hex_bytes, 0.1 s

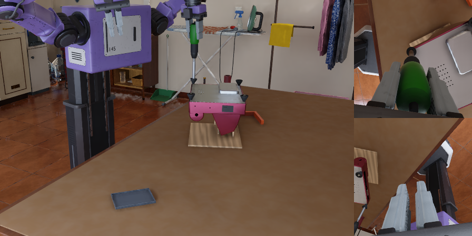R -178 137 1171, 6 95 29, -95 15 -27, 14. L 76 202 1612, 9 99 12, 75 1 -66, 37. Base. Camera 587, 0 33 94, 100 -1 0

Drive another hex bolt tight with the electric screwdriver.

800800800800800800DB07FC7F9802800800800B2E800800800
